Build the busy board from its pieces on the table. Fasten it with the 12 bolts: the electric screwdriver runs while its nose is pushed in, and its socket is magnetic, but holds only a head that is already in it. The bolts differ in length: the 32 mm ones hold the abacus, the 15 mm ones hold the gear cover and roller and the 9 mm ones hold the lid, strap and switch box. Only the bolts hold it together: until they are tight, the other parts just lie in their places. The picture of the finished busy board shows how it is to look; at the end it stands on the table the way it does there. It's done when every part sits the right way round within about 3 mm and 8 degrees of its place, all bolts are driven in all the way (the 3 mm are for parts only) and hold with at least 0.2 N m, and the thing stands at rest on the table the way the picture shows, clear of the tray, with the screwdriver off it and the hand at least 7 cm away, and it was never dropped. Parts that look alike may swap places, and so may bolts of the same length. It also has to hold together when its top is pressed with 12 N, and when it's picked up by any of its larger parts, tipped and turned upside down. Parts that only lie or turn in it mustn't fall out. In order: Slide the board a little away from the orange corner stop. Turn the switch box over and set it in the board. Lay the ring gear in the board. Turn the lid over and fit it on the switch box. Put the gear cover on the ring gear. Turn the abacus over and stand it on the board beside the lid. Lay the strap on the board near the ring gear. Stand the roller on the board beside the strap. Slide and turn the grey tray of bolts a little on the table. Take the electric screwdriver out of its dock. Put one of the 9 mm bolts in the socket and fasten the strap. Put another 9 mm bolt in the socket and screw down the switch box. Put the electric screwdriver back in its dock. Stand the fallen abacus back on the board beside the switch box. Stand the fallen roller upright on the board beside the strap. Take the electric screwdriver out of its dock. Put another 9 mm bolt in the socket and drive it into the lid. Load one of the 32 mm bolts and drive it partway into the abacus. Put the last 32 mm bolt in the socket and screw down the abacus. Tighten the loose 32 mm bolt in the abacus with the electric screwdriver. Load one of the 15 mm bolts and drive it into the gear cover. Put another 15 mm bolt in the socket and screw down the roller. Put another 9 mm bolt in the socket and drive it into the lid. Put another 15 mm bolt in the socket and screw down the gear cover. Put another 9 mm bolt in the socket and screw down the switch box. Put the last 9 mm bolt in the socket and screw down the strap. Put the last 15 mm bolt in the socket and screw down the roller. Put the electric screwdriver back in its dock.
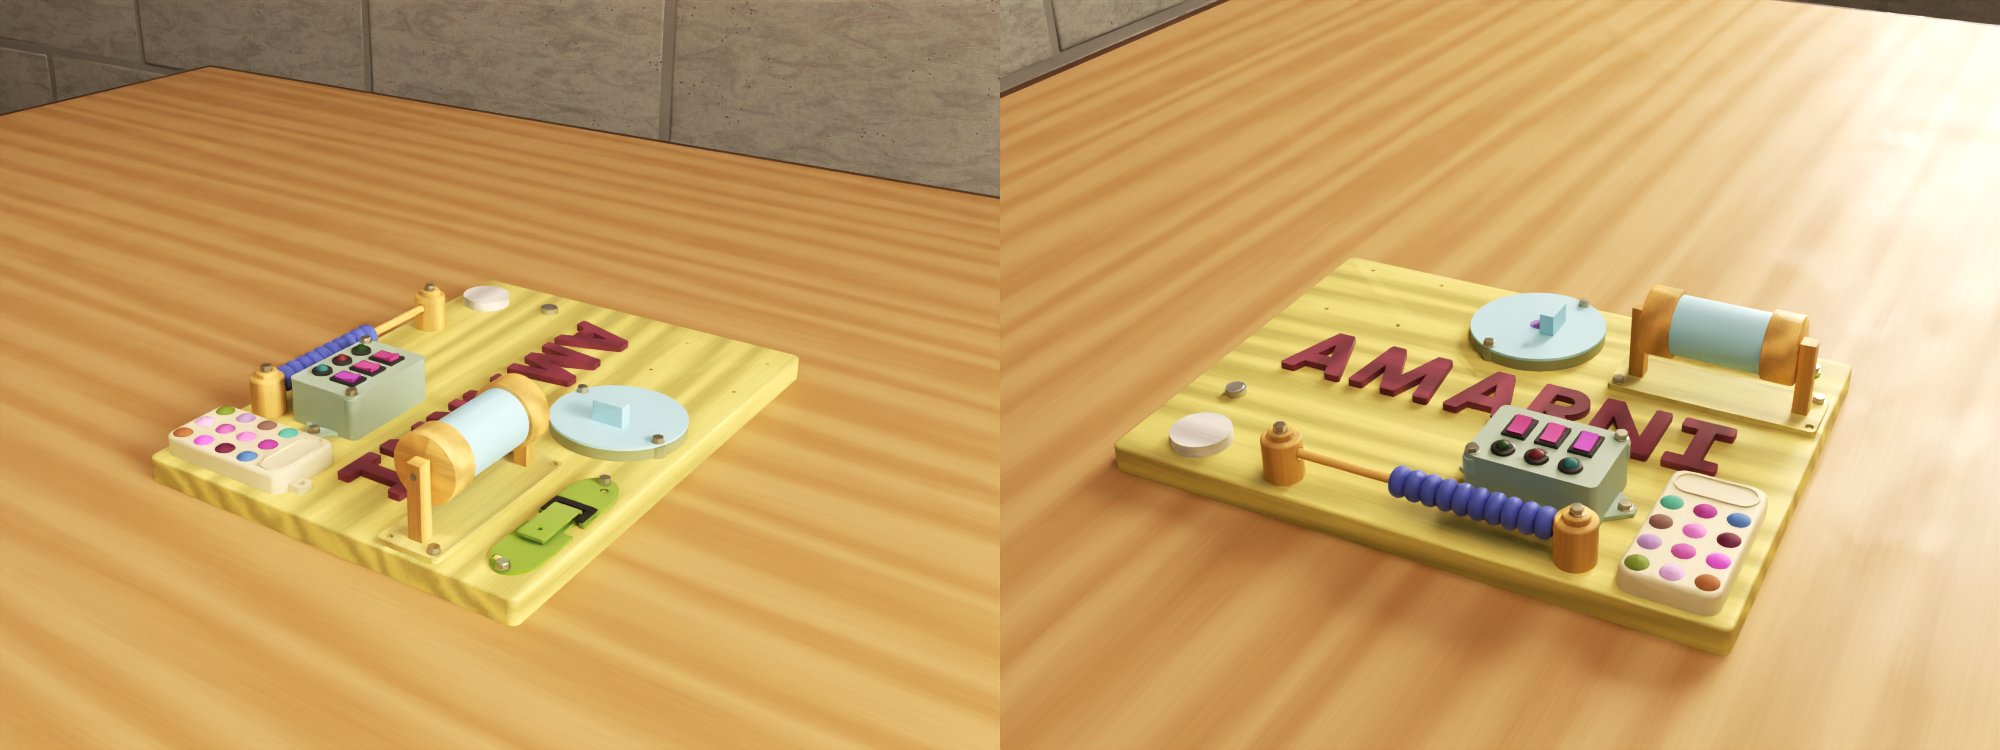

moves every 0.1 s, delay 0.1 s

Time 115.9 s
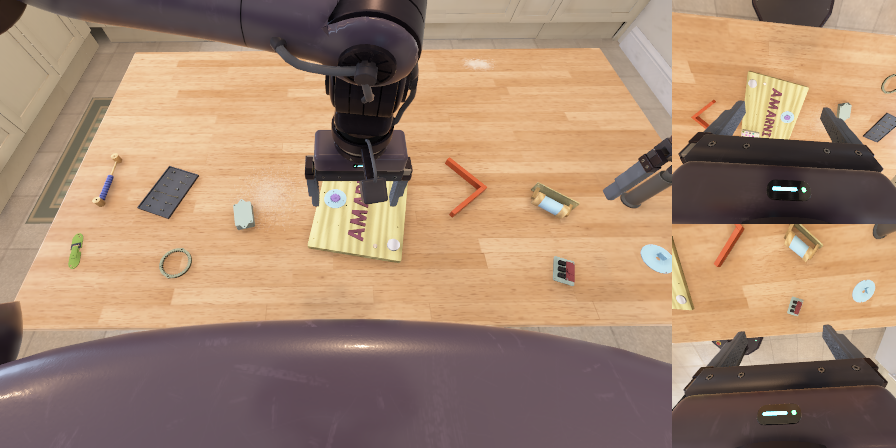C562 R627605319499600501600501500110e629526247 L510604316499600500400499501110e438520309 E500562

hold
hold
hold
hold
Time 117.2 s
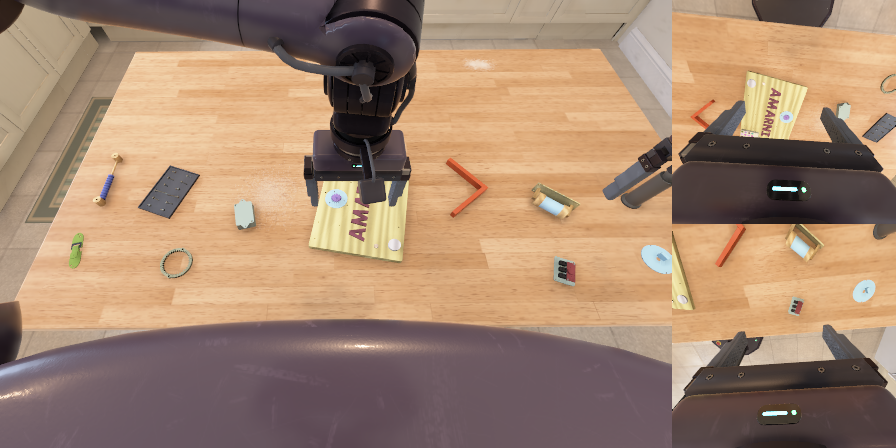C562 R627604319499600501600501500110e630526247 L510604316500600500400500501110e438520309 E500562

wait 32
R499500499501501501500
R499502501502501503500
R499505503503502505500
R499509506505503508500e504511498
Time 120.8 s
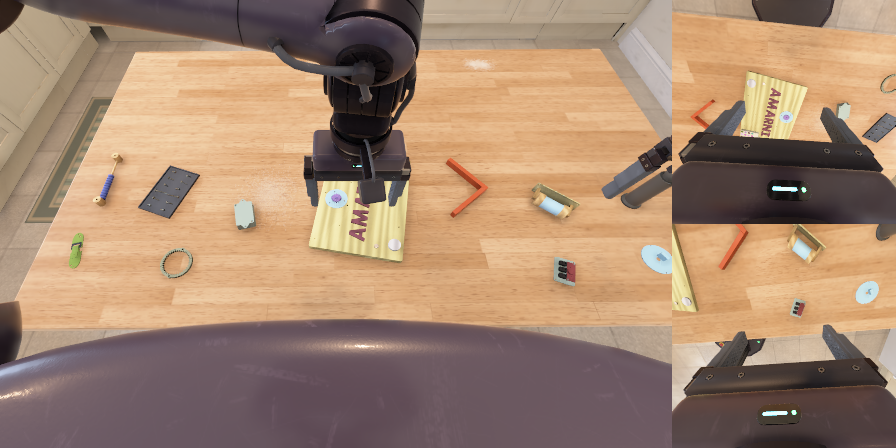C562 R627605320496600503600504499110e631527247 L511604316500600500400500501110e438520309 E500562

R498511509506504510500
R496513511507504511500
R493516514508504513500
R491517519510504515500
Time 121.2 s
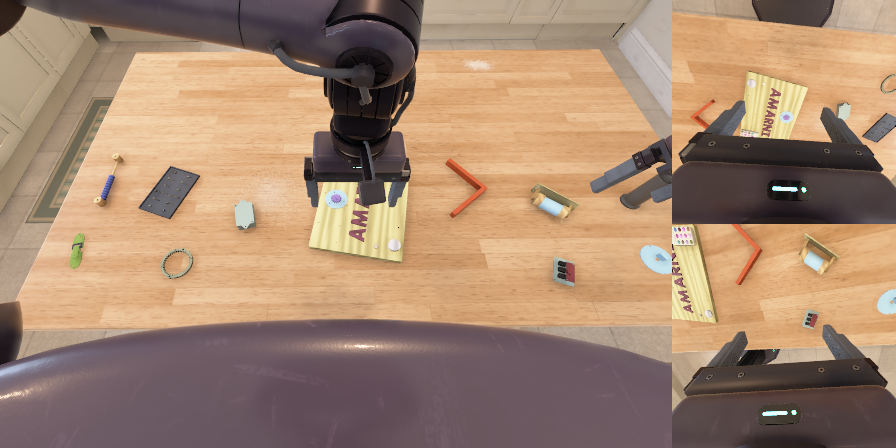C562 R626612325481597513598520494110e633535245 L510605316500600500400500501110e438521309 E500562

R487519523510504516500e503532502
R482520528511503516500
R477520532512502517500e500540510
R471518538513501517500e497538516
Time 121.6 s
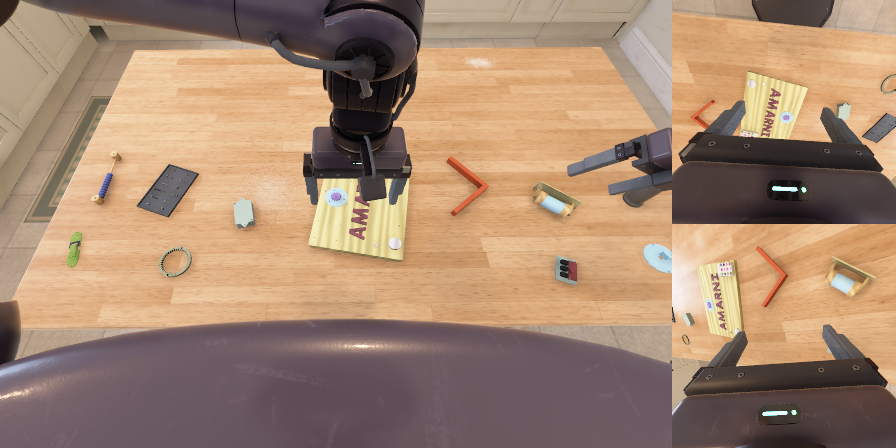C562 R620619337459586529589545494110e634547246 L510603316500600500400500501110e438520309 E500562

R464517543513499516500e494539523
R457515547513497515500e491539529
R450508551514496514500e487534535
R444502552514494513500e482527540
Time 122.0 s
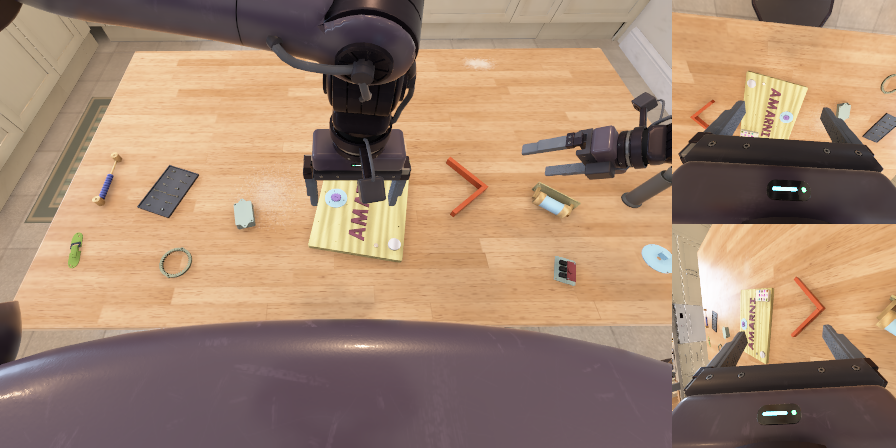C562 R603627357438567542576565507110e632564254 L510603316500600500400500501110e438520309 E500562

R438498551514492510500e479521544
R432499539513486504500
R428501524512480498500e474506546
R429500514512477494500
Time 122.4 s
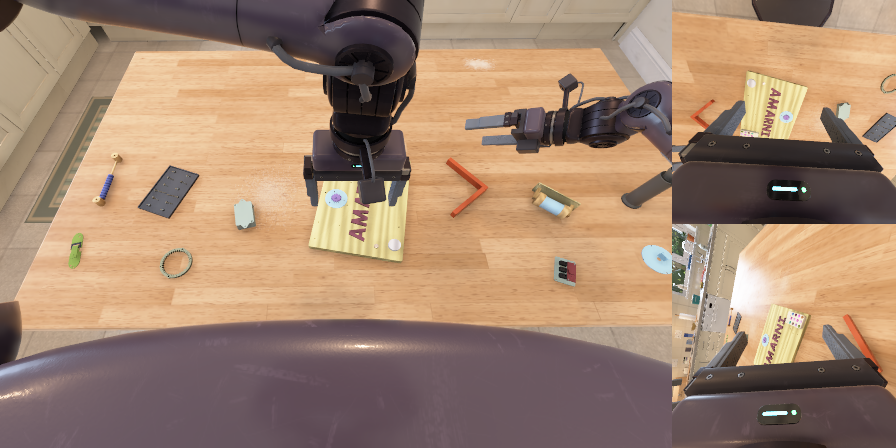C562 R576628376424551540564570533110e623574272 L510604316500600500400500501110e438520308 E500562

R436497510512477491500e473490543
R444496508513477489500
R453493507513477487500
R463493504513478485500e472476534
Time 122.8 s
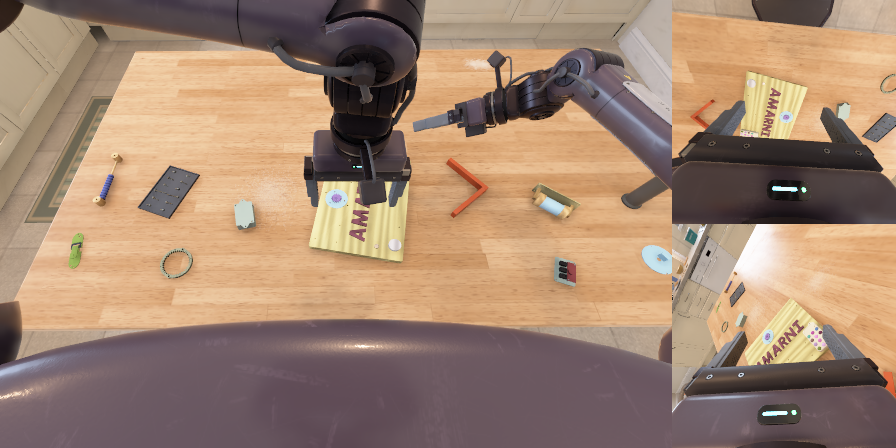C562 R550628381420556522554552566110e612571290 L511604315500600500400500501110e439520308 E500562

R475493503513480484500
R486493503512481484500
R493492503511482484500
R497490504510484484500
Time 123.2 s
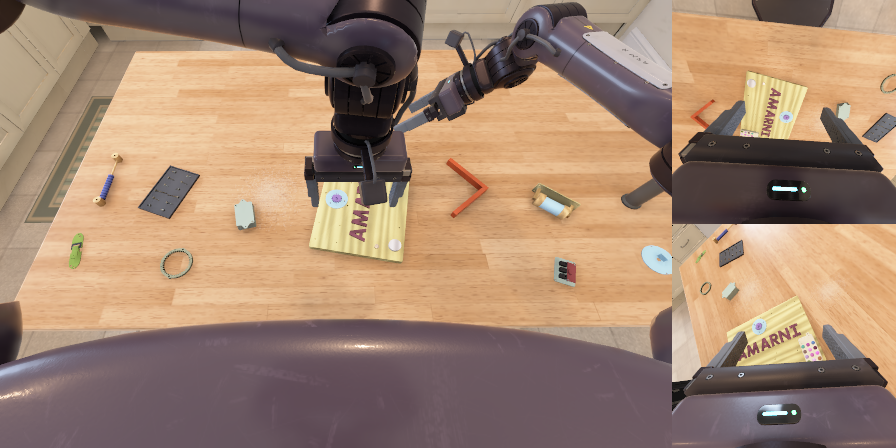C562 R541626384430571510539526588110e602561301 L511604315500600500400500501110e439520308 E500562

R500489504509487486500
R502489504508489488500
R503490503506490490500
R503491503505493492500
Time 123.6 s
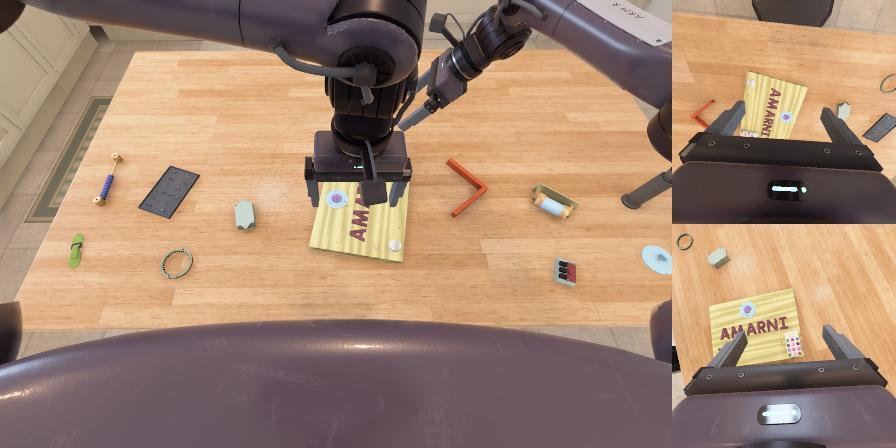C562 R542621386444582508524507597110e595551306 L511604315500600500400500501110e439520308 E500562

R503493502504495494500
R501496500502497496500e492491504
hold
hold
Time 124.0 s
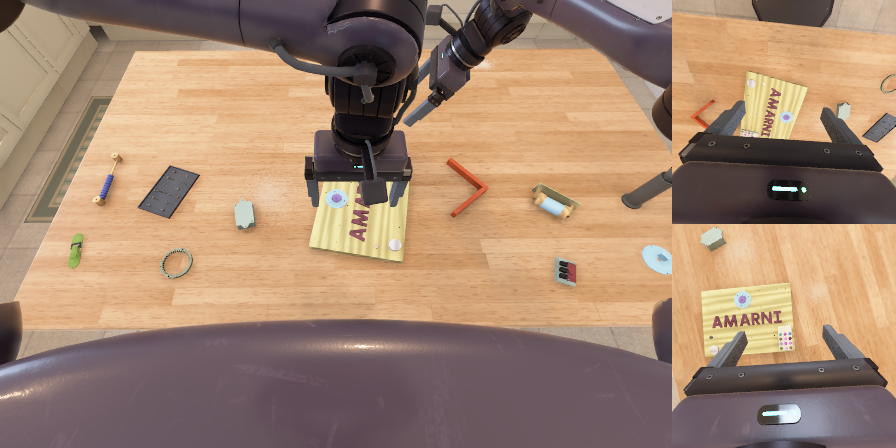C562 R544619388450586508518501598110e592546308 L511604315500600500400500501110e439520308 E500562

hold
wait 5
R499500498500500500496
R499504498
R499511498500500500486
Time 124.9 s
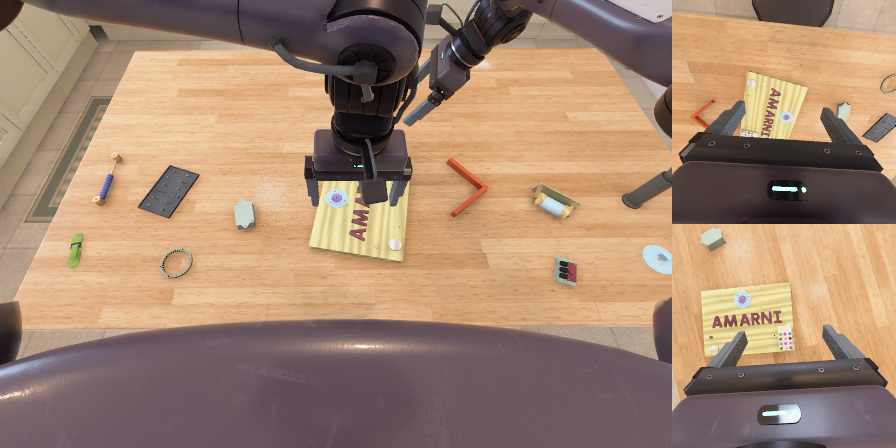C562 R544619388449586508518501598110e592545308 L511604315500600500400500501110e439520308 E500562

R499520498
R499529498500500500488
R499535498
R498538498500500499488
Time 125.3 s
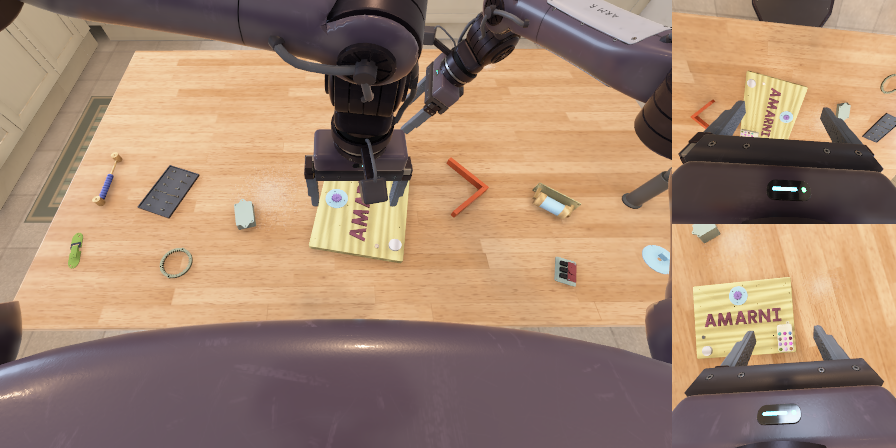C562 R544629388449586508518501598084e591550308 L511604315500600500400500501110e439520308 E500562

R499539497
R500538496501500500490
R499535497
R499530498500501500497
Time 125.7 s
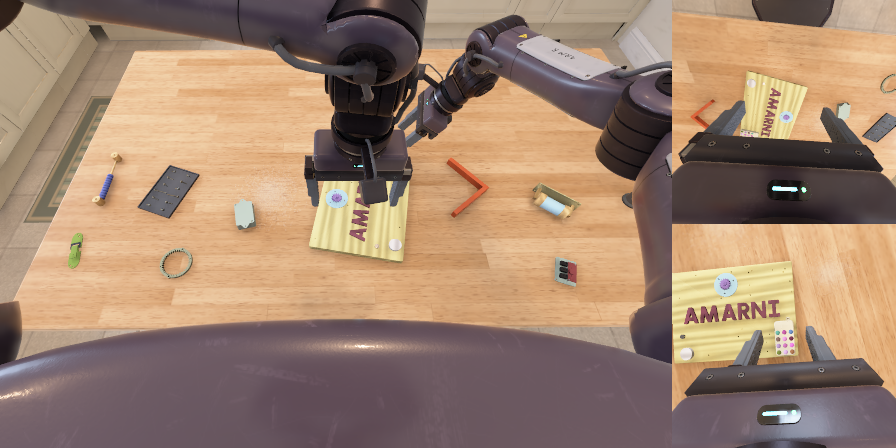C562 R544647387449586508517501598062e588559309 L511604315500600500400500501110e439520308 E500562

R499522498
R499513497
R498505498
hold
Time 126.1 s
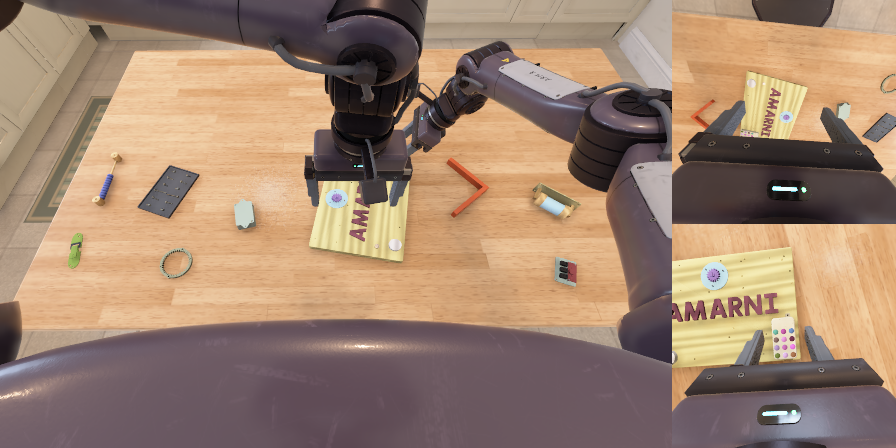C562 R543656387449586508518501598058e584565310 L511604315500600500400500501110e439520308 E500562

hold
hold
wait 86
R500502497
R502506497
